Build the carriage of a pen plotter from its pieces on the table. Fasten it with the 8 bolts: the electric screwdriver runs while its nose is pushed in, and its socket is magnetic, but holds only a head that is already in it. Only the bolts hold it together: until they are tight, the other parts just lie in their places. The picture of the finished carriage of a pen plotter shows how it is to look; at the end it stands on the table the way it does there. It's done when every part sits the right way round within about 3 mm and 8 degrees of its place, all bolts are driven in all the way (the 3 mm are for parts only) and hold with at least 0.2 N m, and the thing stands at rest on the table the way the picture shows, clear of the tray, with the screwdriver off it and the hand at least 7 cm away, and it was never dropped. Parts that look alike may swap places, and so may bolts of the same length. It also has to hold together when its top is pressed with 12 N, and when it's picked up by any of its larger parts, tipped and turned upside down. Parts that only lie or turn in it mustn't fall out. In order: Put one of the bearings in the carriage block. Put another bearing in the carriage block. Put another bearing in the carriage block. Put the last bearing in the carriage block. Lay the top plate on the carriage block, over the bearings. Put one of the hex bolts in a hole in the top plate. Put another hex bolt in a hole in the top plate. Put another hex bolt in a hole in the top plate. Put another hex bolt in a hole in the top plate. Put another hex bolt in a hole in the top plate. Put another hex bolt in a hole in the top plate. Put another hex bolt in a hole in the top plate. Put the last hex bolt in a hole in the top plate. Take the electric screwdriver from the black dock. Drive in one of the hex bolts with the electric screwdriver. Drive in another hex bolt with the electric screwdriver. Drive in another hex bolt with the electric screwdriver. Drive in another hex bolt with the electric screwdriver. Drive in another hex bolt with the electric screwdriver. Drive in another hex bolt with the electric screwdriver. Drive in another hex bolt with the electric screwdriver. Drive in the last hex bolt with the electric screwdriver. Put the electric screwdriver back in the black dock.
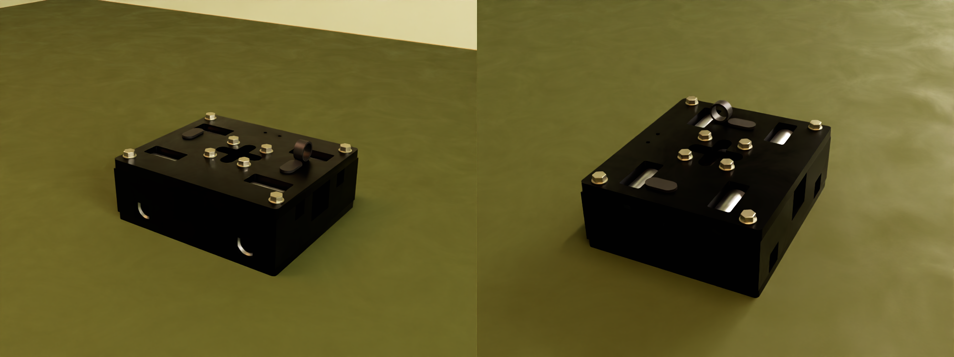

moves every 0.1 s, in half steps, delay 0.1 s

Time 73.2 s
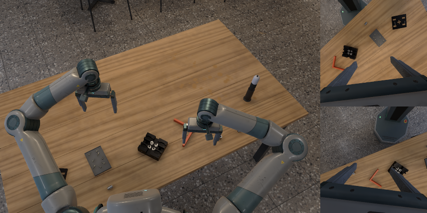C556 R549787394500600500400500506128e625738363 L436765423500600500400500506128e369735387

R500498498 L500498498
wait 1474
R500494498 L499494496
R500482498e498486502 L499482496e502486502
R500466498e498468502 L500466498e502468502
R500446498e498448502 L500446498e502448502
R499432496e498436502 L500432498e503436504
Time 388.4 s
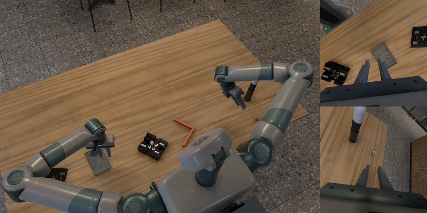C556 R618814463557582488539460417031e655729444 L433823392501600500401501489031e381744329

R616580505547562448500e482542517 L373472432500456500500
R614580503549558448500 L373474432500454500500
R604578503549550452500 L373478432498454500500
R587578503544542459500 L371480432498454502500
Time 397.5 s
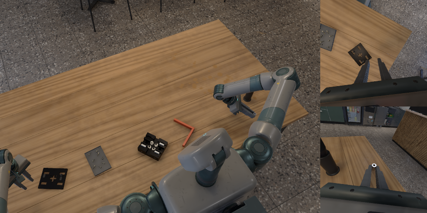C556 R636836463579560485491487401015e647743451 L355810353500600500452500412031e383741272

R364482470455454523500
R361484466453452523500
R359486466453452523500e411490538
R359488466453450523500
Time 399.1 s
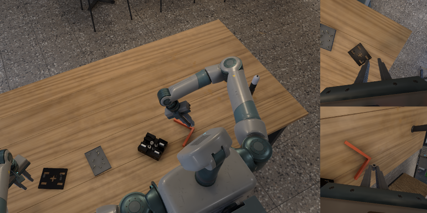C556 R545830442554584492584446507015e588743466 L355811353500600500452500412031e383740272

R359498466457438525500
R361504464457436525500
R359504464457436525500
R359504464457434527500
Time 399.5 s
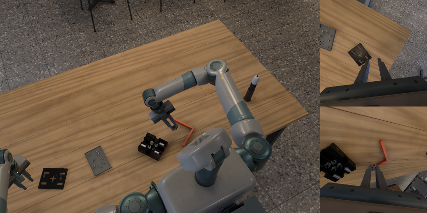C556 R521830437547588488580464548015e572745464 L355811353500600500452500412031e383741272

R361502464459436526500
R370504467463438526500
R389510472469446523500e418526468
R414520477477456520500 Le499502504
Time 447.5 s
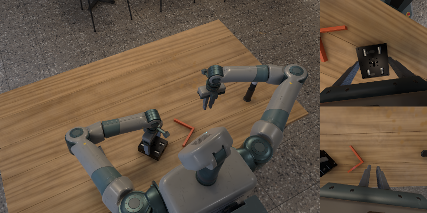C556 R567811458500600500596500528021e651737448 L494841418499600500452500412109e418767384

L500504498
L500504498
hold
hold
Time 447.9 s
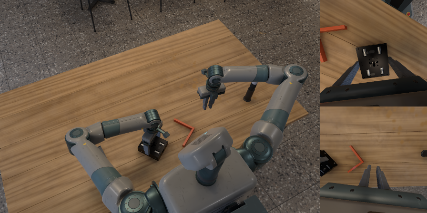C556 R567811458500600500596500528021e651737448 L494842418500600500452500412109e418767384

hold
hold
hold
hold
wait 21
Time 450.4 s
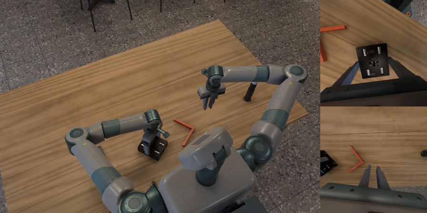C556 R567811458500600500596500528021e651737448 L494842418499600500452500412109e418767384

hold
hold
hold
hold
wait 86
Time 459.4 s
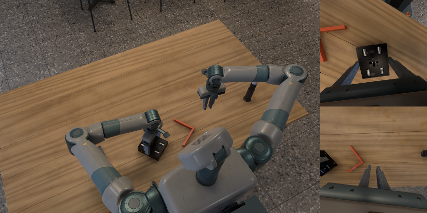C556 R567811458500600500596500528021e651737448 L494842418499600500452500412109e418767384

hold
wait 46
L499502496500500500514
L499502496500500500513
hold
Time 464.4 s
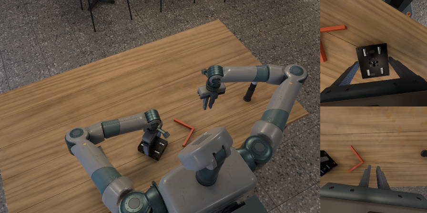C556 R567811458500600500596500528021e651737448 L494842418500600500452500412123e418767384

hold
L500496498
L500488498
L498476498500500500493
L493458497
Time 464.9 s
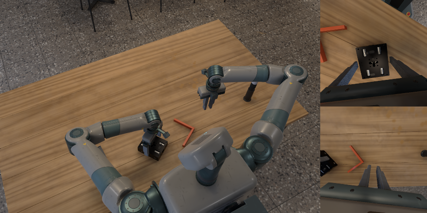C556 R567811458500600500596500528021e651737448 L494842418499600500453500412115e418767384

L485444492500500500460
L463444481
L437452469500502500460
L410468455500502500460
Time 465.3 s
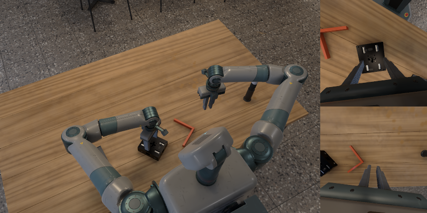C556 R567811459500600500596500528021e651737448 L491834417499600500452500412060e415763383

L391482448500502500470
L381490445
L378494443e412478388
L376496442
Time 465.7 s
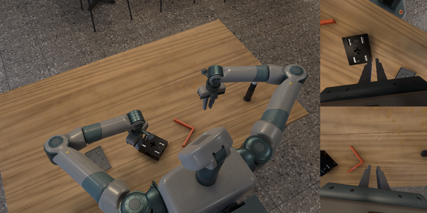C556 R567811458500600500596500528021e651737448 L474831409500600500452500413016e402759370

L374502440
L371514438
L369524439
L369530439
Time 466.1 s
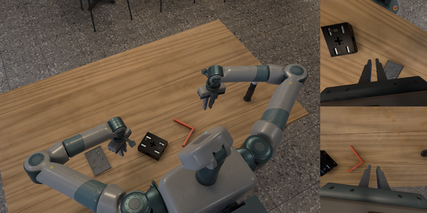C556 R567811458500600500596500528021e651736448 L454832400500600500451500413016e389756350

L374534440500502500500
L386540444
L406546453
L432550468
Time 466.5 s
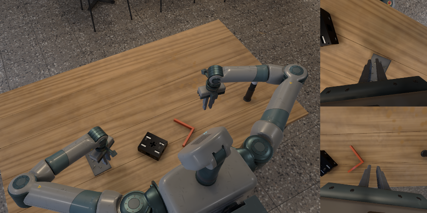C556 R567811458500600500596500528021e651736448 L434838391500600500451500413016e381756328

L459550480
L478540491
L491530495
L498516498e499502506
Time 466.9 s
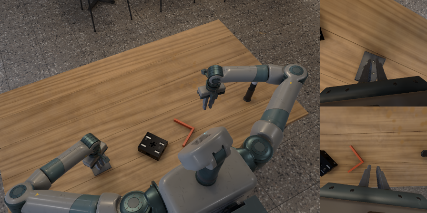C556 R567811458500600500596500528021e651736448 L427845388500600500451500413016e380758319

hold
hold
hold
R500498498
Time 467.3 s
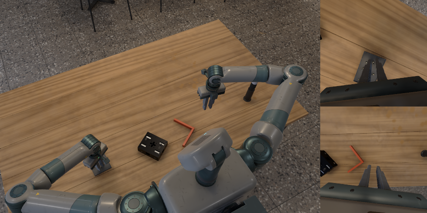C556 R567811458500600500596500528021e651737448 L427847388500600500451500413016e380758320

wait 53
L502500500
L502504500500498500500
L502510502
L500516500500496500500
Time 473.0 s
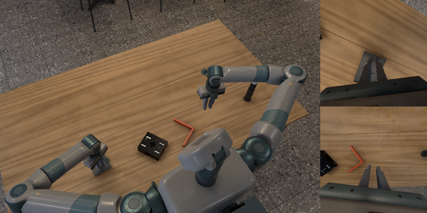C556 R567811458500600500596500528021e651737448 L427847388500600500451500413016e380758320

L500516500
L502514498
L502510500
hold
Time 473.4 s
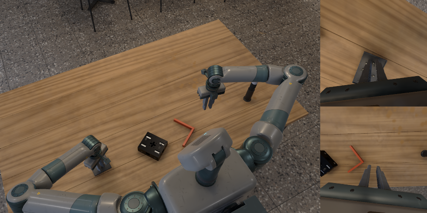C556 R567811458500600500596500528021e651737448 L427850388500600500452500412016e381759321

hold
L500500498500500500484
L500498498
hold
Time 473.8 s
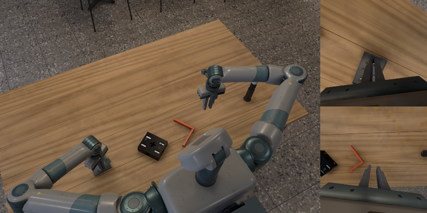C556 R567811458500600500596500528021e651737448 L427851388500600500452500412008e381760321

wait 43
L502494498
L502486500
L504470499500500498500
L506454501
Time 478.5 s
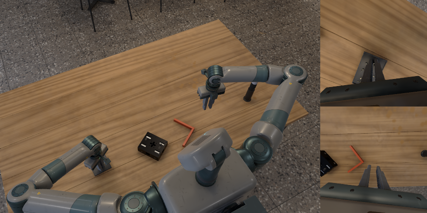C556 R567811458500600500596500528021e651737448 L427850388500600500452500412008e381760321

L521444507497500490500
L543442514493498483500
L573446527488496472500
L599454538484496460500
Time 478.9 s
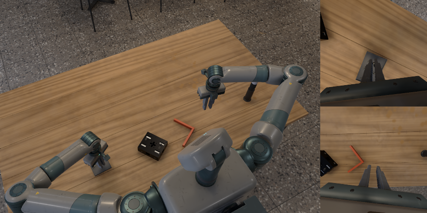C556 R567811458500600500596500528021e651737448 L430842389504600499453501412008e380757321

L618458547481496452500e519510576
L629458551480494446500
L636458555480492444500
L638462554477492443500
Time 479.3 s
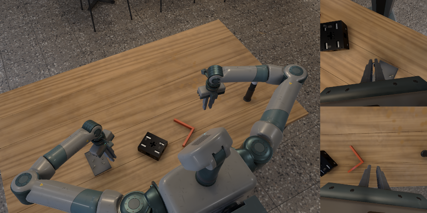C556 R567811458500600500596500528021e651737448 L447835396527596489455503411008e383758333

L637466552477492443500
L635474553477492443500e546556578
L635480551476492445500
L633484553476492445500
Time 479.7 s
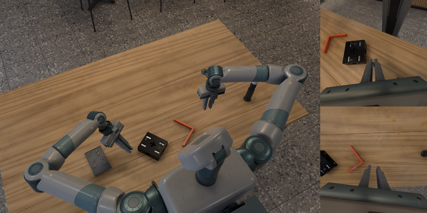C556 R567811458500600500596500528021e651737448 L469830405556580479460504408008e389765346

L629486551476494447500
L623490548478494449500
L605498541481496456500
L584510532485496466500
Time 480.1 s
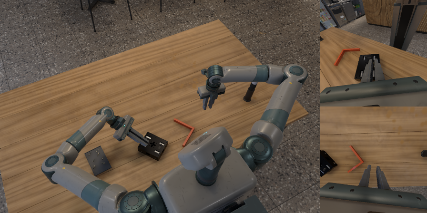C556 R567811458500600500596500528021e651737448 L490828414577557471464502407008e399777358

L556520520491498477500
L530524510496498486500
L513522504
L502518502
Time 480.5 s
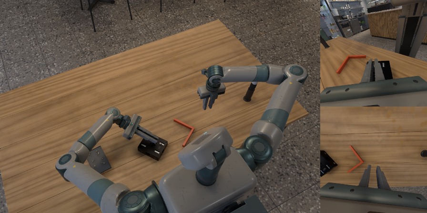C556 R567811459500600500596500528021e651737448 L501830418586542469465501406008e408787363

hold
L500506498
L500502498
hold
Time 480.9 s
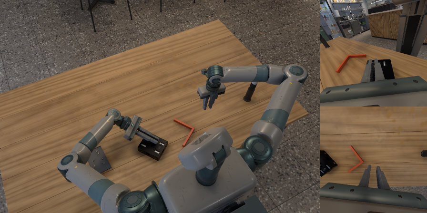C556 R567811458500600500596500528021e651737448 L501833419586541470466502406008e409789363

hold
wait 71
L499504496
L499508496
L499510496
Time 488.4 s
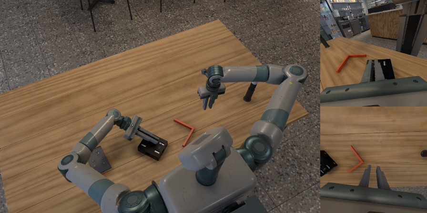C556 R567811458500600500596500528021e651737448 L501834419586541470466502406008e409789363

L499508496
L500506498
L500506498
L500504500498500498500
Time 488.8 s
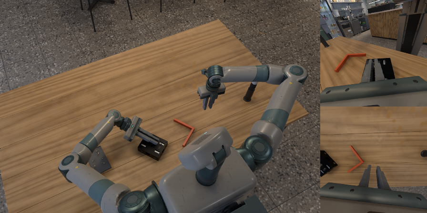C556 R567811458500600500596500528021e651737448 L501835419586541469466502406008e410790363

L500502498497500494500
L498498498494500487500
L498498498493500481500
L496498499492500475500
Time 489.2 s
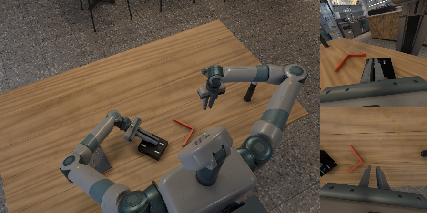C556 R567811458500600500596500528021e651737448 L501836419588537469466501406008e411791363

L496500499492498475500
L496502501493500481500
L498506498
L500506500e507504509
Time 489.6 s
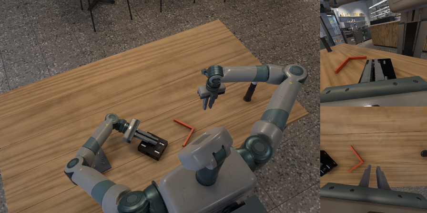C556 R567811458500600500596500528021e651737448 L500836419591524468466501406008e414796362

L500504498
hold
hold
hold
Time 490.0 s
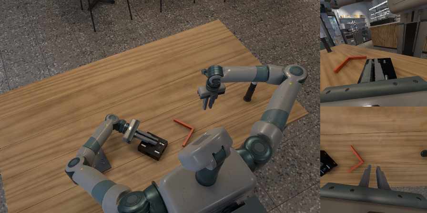C556 R567811458500600500596500528021e651737448 L500837419592523467466501406008e415797363

hold
hold
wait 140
L500498498500500500514
L500498498500500500507
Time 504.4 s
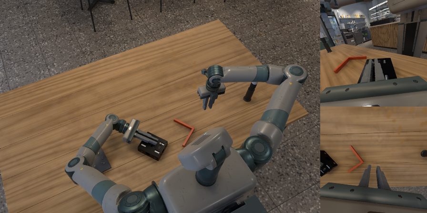C556 R567811458500600500596500528021e651737448 L500837419592523467466501406008e415797363

hold
hold
L499494496
L499484496
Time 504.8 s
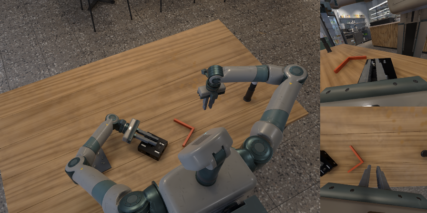C556 R567811458500600500596500528021e651737448 L500837419592523467466501406015e415797363

L491472493502498502500
L478462489503498510500
L454462479507498521500
L426470467512500537500
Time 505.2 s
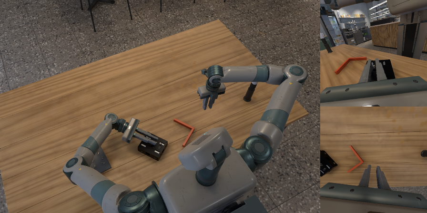C556 R567811459500600500596500528021e651737448 L499834419591525468467501406015e412795362

L398482457515500548500
L379490449519500558500e412396440
L369498447521500562500
L360506446522498565500
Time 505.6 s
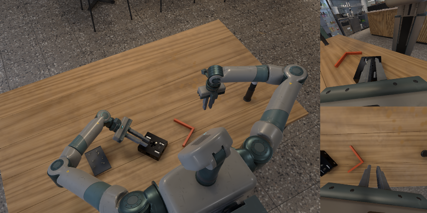C556 R567811458500600500596500528021e651737448 L486830413583548471467500406015e399782354

L358514446522498565500
L357520447522498565500
L355524447522498565500e454426424
L353528449522498565500
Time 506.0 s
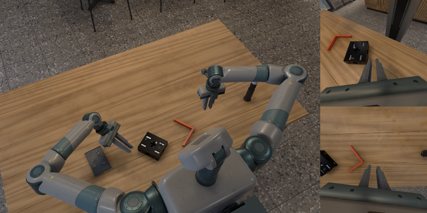C556 R567811458500600500596500528021e651737448 L463832404560577480468500405015e388767341

L359532450520498564500
L375536452519498558500
L401540460515500546500
L431544474511500533500
